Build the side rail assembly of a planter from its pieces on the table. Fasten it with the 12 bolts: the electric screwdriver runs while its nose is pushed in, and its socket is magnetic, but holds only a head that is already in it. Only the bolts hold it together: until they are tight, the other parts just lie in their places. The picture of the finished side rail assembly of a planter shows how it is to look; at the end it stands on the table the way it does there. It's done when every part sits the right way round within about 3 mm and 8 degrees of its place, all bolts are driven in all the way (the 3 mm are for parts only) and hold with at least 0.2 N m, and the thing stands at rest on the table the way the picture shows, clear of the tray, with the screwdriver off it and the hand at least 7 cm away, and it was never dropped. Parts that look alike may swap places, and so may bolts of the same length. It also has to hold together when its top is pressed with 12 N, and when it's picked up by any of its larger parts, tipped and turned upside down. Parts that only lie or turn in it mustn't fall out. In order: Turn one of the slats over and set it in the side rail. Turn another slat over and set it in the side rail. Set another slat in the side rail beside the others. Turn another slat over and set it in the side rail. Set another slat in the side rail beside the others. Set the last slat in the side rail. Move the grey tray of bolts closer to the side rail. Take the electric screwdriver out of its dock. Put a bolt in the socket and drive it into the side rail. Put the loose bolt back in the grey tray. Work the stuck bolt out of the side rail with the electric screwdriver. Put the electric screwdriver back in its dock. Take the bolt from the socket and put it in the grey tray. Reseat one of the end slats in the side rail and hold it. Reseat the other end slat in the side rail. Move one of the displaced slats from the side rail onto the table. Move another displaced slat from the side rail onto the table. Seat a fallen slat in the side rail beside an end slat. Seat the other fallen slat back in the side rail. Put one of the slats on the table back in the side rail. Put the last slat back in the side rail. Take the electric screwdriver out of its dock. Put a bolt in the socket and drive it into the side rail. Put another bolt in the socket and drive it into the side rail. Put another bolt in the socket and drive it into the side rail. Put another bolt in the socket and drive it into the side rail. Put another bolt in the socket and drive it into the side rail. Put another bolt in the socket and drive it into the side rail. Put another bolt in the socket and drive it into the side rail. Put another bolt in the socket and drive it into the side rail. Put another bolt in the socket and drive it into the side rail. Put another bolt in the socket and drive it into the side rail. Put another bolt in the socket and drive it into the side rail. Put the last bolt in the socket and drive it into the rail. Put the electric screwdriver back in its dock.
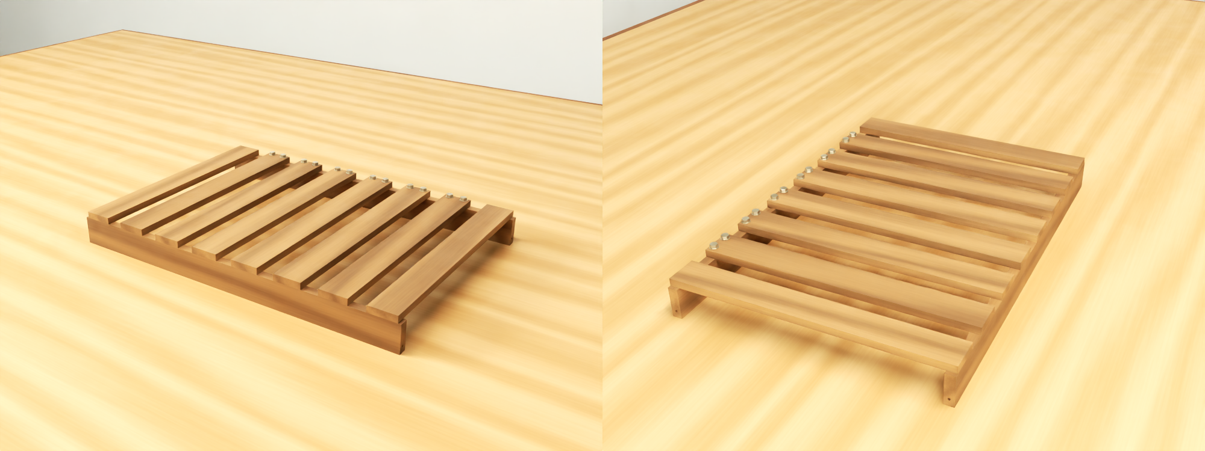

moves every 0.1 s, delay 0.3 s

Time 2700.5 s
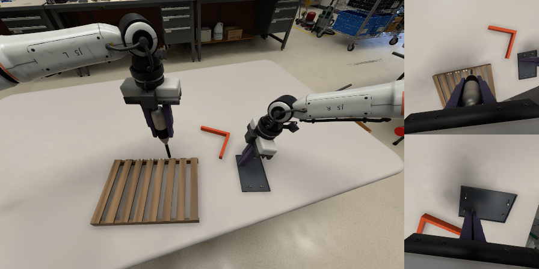C547 R533630334477597500501500400002e598526292 L469591334501600498600499497036e404526298 E501548

hold
hold
hold
hold
hold
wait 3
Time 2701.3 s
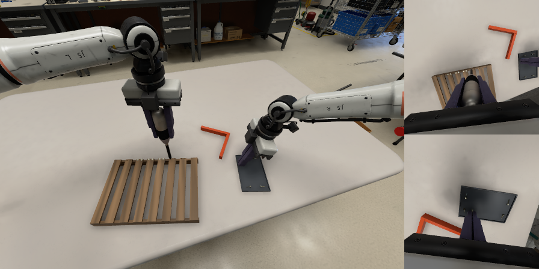C547 R533630334477597500501500400002e598526292 L469592335501600498600499497036e405527298 E501548

L500499500
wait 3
L500501500
L500502500
L500502500
L500501500
hold
L500500500
hold
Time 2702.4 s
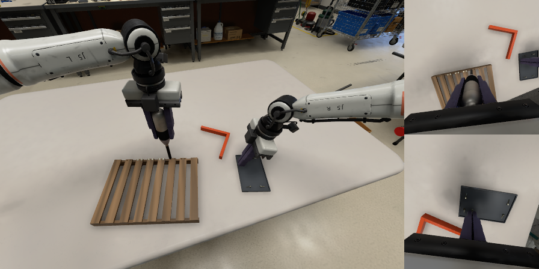C547 R533630334477597500501500400002e598526292 L469593335501600498600499497036e405527298 E501548

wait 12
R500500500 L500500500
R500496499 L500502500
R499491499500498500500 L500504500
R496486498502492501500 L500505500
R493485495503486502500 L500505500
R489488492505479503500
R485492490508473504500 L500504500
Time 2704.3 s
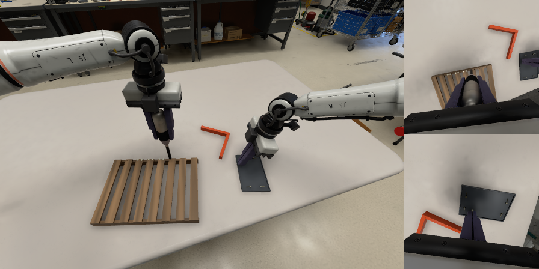C547 R533628334477597500504501400002e599525292 L469594335501600498600499497036e404527298 E501548

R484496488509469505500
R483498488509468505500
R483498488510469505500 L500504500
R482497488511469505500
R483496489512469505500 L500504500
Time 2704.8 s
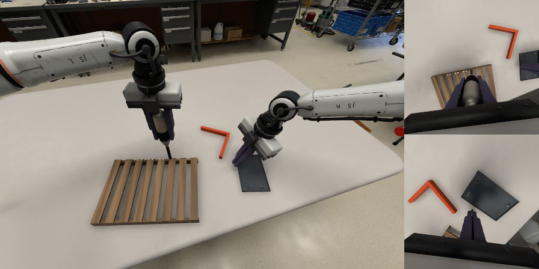C547 R527623329471596500543513411002e601524290 L469594335501600498600499497036e405528298 E501548

R484497489512469505500
R484497488512469505500
R484496488513469505500
R484497488513469505500
R483498488514470505500e500504500
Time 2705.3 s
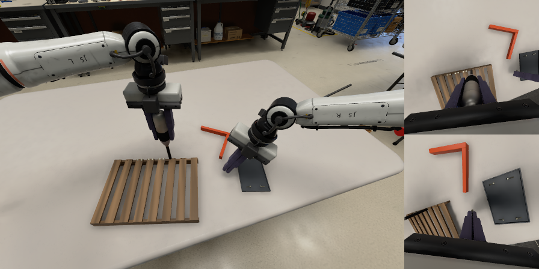C547 R518621321462592500585535461002e603528289 L469594335501600498600499497036e405528298 E501548

R482497488515470506500
R483496488515470505500
R484496488515471505500
R484497487516471505500 L500504500
R484496487517471505500
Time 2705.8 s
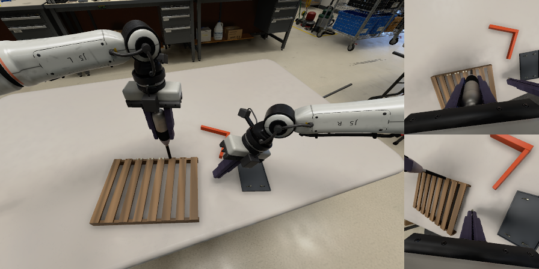C547 R509619315453588500586546524002e604530289 L469594335501600498600499497036e405527298 E501548

R484496487517471505500e498502501 L500504500
R484497488517472505500
R484498488518472505500
R484498488518472506500
R484497489518474505500 L500504500
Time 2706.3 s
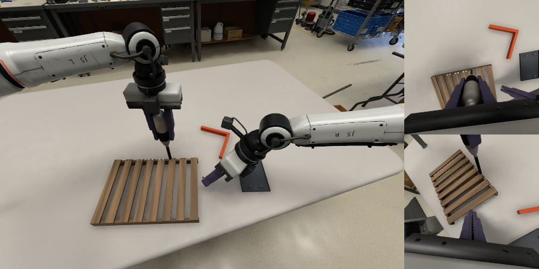C547 R501618308445584499552535577002e603534289 L469594335501600498600499497036e405528298 E501548

R486500490517477504500
R489504492514482504500
R493509494508488503500
R497513496504494501500
R499514499502498500500e496505502
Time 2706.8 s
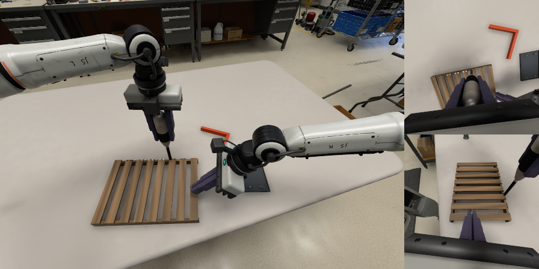C547 R493618303439579498506507600002e602537290 L469595335501600498600499497036e405528298 E501548

R500513501
R500511501500500500500 L500504500
R500508500
R501510500
R501511500
